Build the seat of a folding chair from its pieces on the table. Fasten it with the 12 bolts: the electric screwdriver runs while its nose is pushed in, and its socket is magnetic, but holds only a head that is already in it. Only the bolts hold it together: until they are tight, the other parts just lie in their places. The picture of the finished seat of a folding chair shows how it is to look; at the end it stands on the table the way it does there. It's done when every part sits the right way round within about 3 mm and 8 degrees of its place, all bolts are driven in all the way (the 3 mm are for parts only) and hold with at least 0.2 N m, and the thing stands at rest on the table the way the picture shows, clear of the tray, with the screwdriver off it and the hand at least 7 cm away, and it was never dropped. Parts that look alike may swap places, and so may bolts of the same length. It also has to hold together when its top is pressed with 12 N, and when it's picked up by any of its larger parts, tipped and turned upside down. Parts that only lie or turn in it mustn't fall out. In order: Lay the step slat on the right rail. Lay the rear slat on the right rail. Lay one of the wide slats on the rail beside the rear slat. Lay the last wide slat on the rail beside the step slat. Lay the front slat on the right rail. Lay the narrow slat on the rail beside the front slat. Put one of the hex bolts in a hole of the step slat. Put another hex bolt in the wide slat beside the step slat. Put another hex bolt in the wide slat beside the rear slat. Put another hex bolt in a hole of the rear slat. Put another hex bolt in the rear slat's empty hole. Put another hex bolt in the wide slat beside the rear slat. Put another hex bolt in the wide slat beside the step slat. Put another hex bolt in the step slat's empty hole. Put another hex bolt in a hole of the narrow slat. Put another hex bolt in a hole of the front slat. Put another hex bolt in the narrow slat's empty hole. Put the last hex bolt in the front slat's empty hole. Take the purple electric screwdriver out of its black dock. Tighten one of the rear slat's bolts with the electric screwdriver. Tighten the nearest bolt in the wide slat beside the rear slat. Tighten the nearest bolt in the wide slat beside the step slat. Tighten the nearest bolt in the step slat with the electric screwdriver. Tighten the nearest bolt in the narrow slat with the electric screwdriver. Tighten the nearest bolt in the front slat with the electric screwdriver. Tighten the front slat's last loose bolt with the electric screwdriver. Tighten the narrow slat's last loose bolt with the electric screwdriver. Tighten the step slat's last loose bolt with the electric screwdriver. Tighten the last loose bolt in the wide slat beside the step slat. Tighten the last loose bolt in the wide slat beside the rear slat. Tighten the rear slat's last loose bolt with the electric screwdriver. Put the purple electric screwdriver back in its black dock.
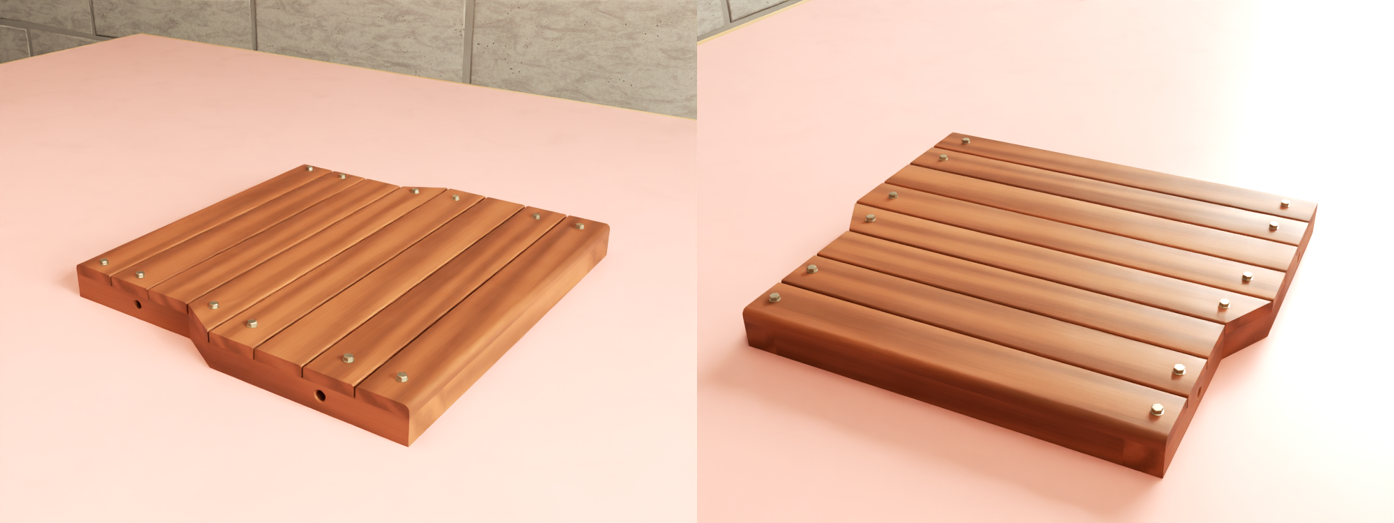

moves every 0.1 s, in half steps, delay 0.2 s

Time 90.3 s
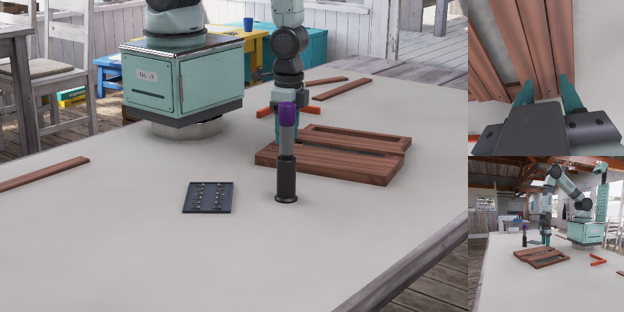C520 R529630638499600501453500412046e517491647

hold
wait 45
R500500502
R502496506500498500500
R505492516500494500500
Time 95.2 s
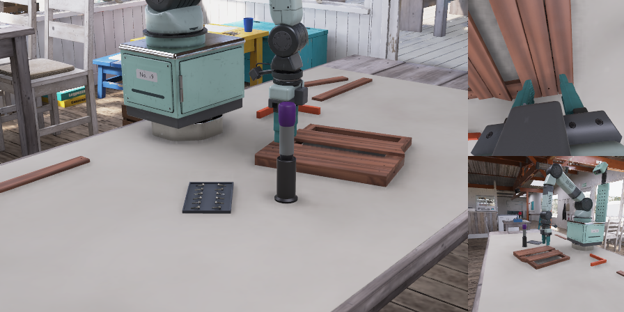C520 R529629638498600501453500412046e517490647

R510486533500488500500
R518484553500482500500
R525484574500474500500
R531488590500468500500
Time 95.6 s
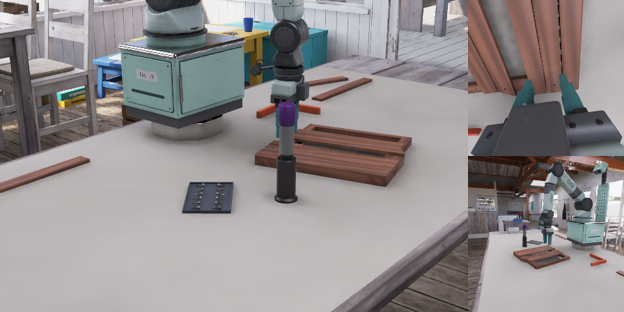C520 R530627643499600500459500409046e517489650

R535490596500466500500
R535492598500466500500
R535492598500464500500
R535494596502464500500
